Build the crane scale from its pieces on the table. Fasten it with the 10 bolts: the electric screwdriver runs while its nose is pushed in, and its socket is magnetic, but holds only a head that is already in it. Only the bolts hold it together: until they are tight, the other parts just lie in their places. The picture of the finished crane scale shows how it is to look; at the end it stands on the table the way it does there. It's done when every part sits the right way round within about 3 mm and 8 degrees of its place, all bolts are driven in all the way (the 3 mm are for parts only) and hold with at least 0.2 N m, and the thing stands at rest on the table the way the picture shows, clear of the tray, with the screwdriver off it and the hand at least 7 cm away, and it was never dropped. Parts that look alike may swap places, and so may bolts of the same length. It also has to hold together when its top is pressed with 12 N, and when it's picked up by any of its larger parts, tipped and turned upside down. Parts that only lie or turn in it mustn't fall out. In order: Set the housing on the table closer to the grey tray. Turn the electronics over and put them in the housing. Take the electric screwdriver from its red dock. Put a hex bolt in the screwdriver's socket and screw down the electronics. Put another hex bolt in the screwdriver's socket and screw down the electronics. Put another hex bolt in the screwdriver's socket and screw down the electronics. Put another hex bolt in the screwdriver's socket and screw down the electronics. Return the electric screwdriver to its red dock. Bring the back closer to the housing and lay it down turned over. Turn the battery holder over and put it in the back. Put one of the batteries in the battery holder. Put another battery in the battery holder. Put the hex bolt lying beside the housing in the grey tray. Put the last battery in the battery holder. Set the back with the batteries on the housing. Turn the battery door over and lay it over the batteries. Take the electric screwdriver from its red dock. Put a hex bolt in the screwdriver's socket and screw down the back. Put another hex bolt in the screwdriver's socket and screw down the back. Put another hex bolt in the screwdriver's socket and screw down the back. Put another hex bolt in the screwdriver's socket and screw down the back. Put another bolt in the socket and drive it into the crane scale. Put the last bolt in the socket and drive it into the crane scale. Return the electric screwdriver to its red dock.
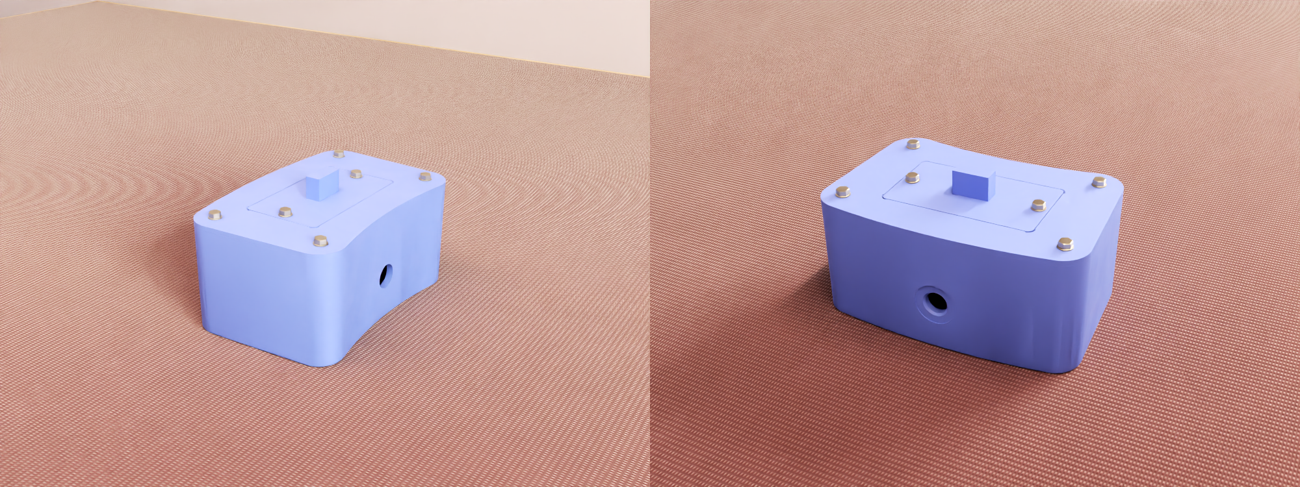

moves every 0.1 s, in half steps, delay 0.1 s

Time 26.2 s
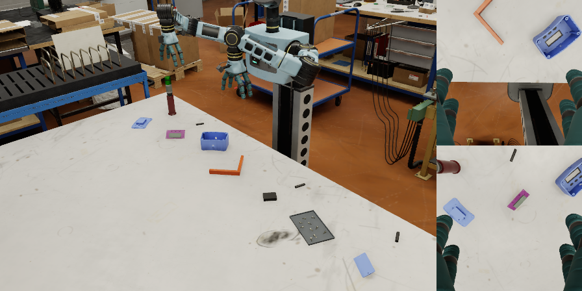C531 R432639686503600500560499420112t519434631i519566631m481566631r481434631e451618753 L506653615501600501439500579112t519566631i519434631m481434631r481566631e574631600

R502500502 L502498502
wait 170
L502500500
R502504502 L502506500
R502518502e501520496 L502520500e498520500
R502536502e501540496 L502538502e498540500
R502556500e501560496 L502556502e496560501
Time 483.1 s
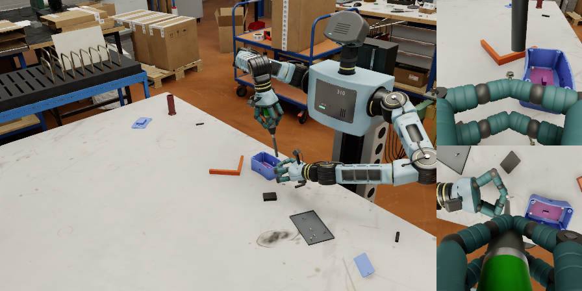C531 R536666562515598487428520566000t521497625i519508628m481507627r481487630e518630643 L541712555430531564567499574000t519504608i519496608m481494609r481505609e652679501

hold
Lt500499500
hold
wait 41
L502492502498502500500
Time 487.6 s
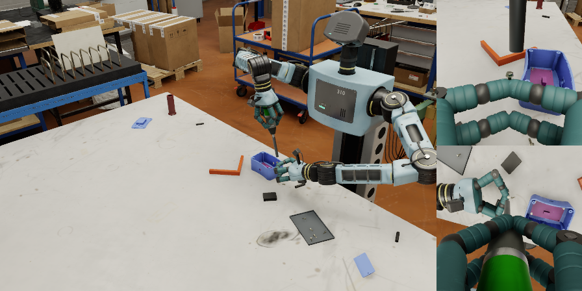C531 R536666562516598486428521566000t521497625i519508628m481507627r481487630e518630643 L541712555429531564567499574000t519504608i519496608m481494609r481506609e652679501

L505484505
L507478507e504496501
L504476509500500500500
L503480507
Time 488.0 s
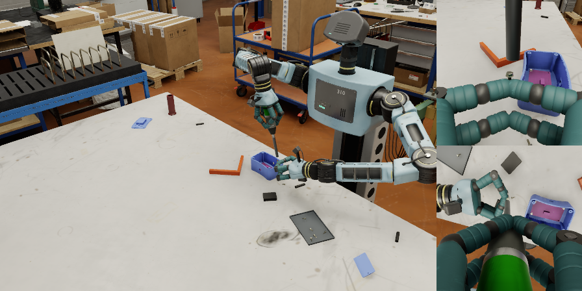C531 R536666562516598486428521566000t521497625i519508628m481507627r481487630e518630643 L541710555430531564567500574000t519504608i519496608m481494609r481506609e652678500

L501486504
hold
hold
hold
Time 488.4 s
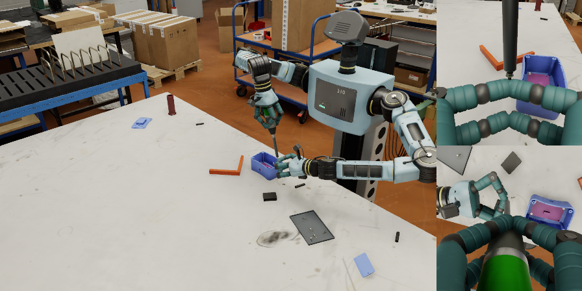C531 R536666562516598486428521566000t521497625i519508628m481507627r481487630e518630643 L541708556430531564567500574000t519504608i519496608m481494609r481506609e653678501

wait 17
R501500504
R501502504
R501504504
R502504502
R502504502
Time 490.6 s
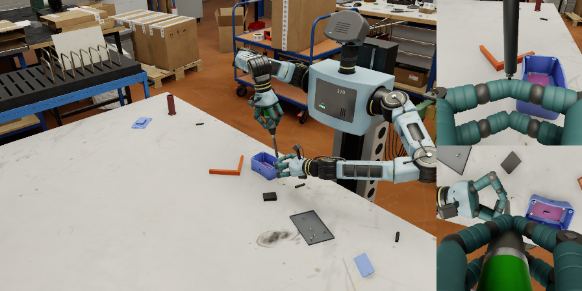C531 R536667563516598486428521566000t521497625i519508628m481507627r481487630e518630644 L541708556430531564567500574000t519504608i519496608m481494609r481506609e653678501

R502504500
R502504500
hold
Lt500499499i500503498
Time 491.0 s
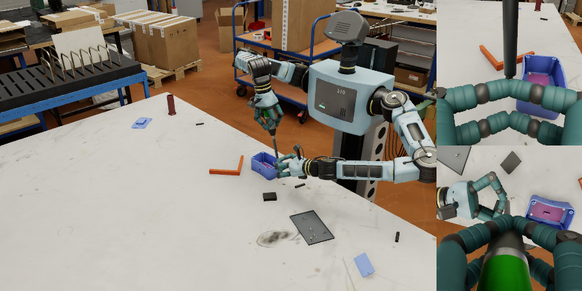C531 R536668562516598486428521566000t521497625i519508628m481507627r481487630e517630643 L541708556430531564567500574000t519504608i519496608m481494609r481506609e653678501

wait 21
R500500500
R500500498498488502500
R500500498493466507500
R502500500488442510500
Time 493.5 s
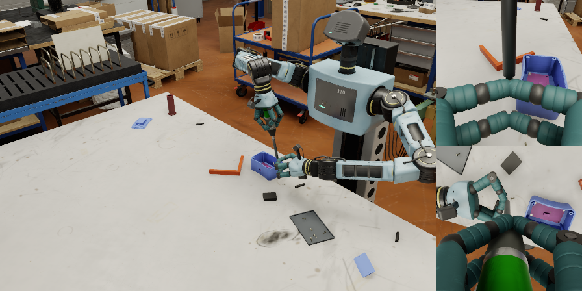C531 R536668562516598486426521564000t521497625i519508628m481507627r481487630e517631643 L541708556430531564567500574000t519504608i519496608m481494609r481506609e653678501

R502500502488428512500
R501500504486422511500
R501500506486420511500
R499500506485420513500e496510499 Lt500498499
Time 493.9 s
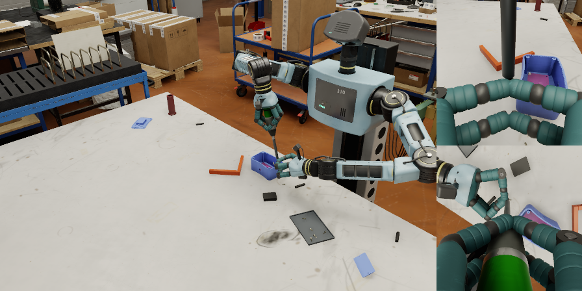C531 R535668562516598485406519529000t521497625i519508628m481507627r481487630e517632642 L541708556430531564567500574000t519504608i519496608m481494609r481506609e653678501

R499500504485420513500
R498498502487420514500 Lm500505496r500495496
R498498500488420512500 Lt500497498i500504497m500506496r500494496
R500498500490444508500 Li500505496r500493495
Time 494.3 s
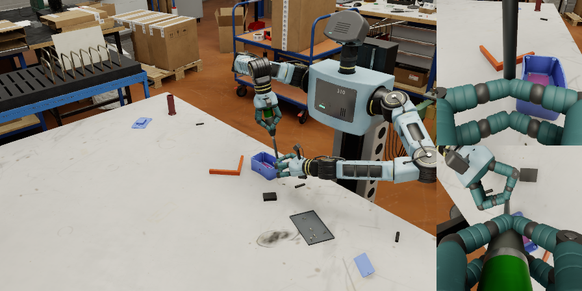C531 R534668562516597484402513484000t521497625i519508628m481507627r481487630e516634643 L541707556430531564567500574000t519505608i519495609m481494609r481506609e653678501

R502498500500490502500 Li500506495m500507495
R504496503507536495500 Lt500496497m500508494r500492494
R504496503512564492500 Li500507495
R503496505514576491500e506484503 Li500508494m500509494r500491494
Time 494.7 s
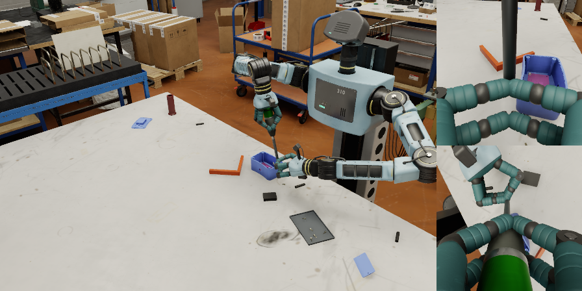C531 R534668562516597484403512479000t521497625i519508628m481507627r481487630e516635642 L541708556430531564567500574000t519504608i519495609m481494609r481505609e653678501

R503498505514580489500 Lt500495496m500509493r500491493
R501498504514580489500 Li500508493
R501498504514580489500
R503498505514580489500
